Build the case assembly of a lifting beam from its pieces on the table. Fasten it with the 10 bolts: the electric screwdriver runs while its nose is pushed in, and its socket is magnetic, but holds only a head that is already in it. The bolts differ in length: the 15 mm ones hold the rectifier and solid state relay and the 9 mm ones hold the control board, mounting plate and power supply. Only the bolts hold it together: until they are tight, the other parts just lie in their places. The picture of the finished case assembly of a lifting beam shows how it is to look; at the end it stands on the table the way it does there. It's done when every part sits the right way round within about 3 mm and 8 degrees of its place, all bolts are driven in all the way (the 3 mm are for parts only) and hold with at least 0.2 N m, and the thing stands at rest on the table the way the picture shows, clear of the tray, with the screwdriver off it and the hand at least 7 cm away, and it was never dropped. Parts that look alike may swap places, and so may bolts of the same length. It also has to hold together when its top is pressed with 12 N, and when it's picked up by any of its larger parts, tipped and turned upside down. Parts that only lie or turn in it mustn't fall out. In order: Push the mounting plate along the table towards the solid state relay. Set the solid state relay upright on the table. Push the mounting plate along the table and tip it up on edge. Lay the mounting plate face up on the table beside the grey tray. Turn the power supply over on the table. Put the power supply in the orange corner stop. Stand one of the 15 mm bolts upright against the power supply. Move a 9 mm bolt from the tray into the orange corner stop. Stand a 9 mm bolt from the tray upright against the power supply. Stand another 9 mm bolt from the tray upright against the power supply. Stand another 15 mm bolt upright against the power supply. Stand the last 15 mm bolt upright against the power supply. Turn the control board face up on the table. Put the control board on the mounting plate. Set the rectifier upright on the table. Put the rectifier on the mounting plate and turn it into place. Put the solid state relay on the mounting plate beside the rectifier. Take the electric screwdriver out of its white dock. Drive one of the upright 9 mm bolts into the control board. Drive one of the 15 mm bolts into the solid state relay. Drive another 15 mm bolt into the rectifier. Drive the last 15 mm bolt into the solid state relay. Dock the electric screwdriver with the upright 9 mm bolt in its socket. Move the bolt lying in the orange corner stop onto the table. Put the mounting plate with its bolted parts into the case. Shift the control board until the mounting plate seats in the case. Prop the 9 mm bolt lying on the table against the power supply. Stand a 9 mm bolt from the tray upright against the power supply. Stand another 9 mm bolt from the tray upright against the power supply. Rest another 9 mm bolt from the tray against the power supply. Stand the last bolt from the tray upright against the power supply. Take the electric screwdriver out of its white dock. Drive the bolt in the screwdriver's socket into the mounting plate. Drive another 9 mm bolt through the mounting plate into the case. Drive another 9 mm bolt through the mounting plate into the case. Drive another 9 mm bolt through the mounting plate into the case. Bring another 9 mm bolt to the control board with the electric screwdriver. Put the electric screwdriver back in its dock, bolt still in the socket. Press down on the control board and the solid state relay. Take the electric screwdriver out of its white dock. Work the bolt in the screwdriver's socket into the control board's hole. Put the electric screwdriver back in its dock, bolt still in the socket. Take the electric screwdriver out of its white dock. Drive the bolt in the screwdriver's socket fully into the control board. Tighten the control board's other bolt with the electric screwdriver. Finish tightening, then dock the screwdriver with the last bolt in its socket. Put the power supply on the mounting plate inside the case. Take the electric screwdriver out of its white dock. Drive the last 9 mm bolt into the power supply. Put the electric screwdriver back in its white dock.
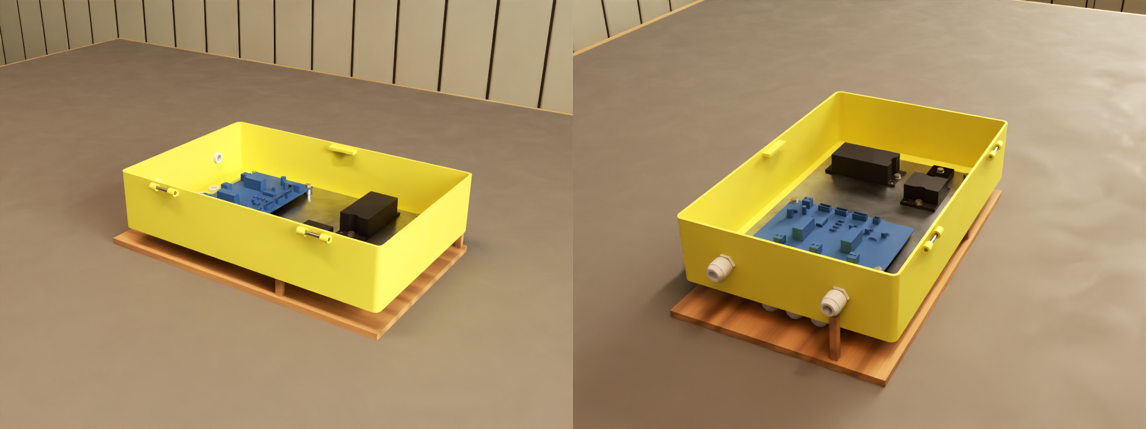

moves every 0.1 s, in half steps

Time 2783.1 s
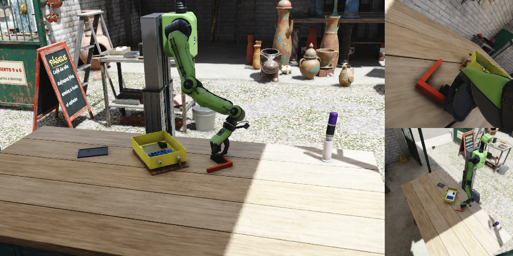C521 R528701673500600500413500450000t518541606i519553607m506545566r490542558e496630733

Rt500502499
Rt500501500i500499500
Rt500498500i500501500
Ri500502500
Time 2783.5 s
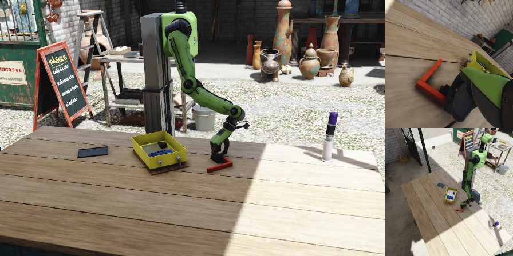C521 R528701673500600500413500450000t518540606i519554607m506545566r490542558e496630733

hold
hold
hold
hold
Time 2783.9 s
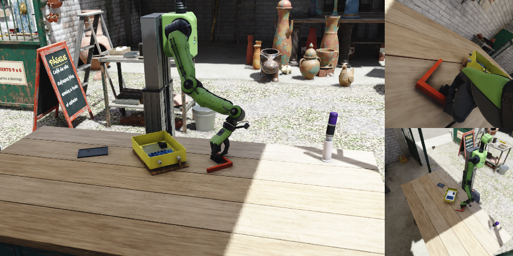C521 R528701673500600500413500450000t518539606i519555607m506545566r490542558e496630733

Rt500499500i499503501
hold
Rt500499500i499503501
hold
Ri499502500
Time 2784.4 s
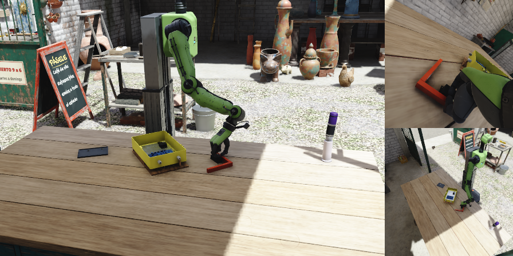C521 R528701673500600500413500450000t518538606i518557607m506545566r490542558e496630733

hold
hold
hold
R500498500
R500494500498500501500
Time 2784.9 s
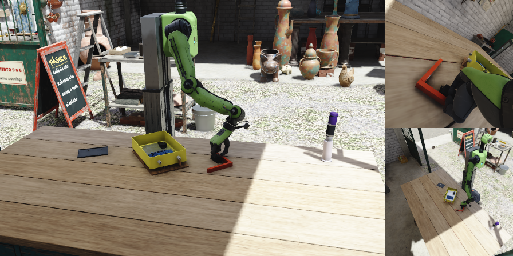C521 R528701673499600500413500450000t518538606i518558607m506545566r490542558e496630733

R499490503i500499500m500500501r500500501
R496486511497500504500t500499500m500500502r500499504
R494486520498500505500m500501504r500499505
R490490531498500505500t500499501m500499506r500499505
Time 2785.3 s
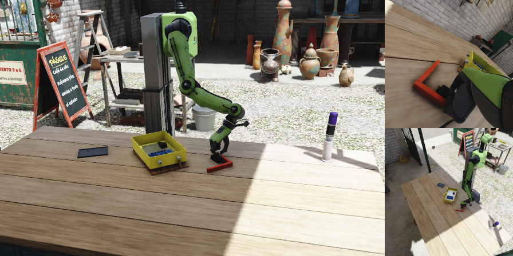C521 R527698675498600499413497450000t518537605i518558607m506545568r490541562e493632733

R492494530497500504500t500499501r500499504
R493498519m500499504
hold
hold
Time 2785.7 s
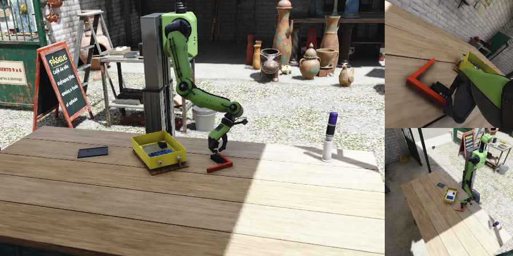C521 R525697679496600497413495450000t517537606i518558607m507544573r490540566e490634735

hold
Rm500500501
Ri500500501
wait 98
R500496500
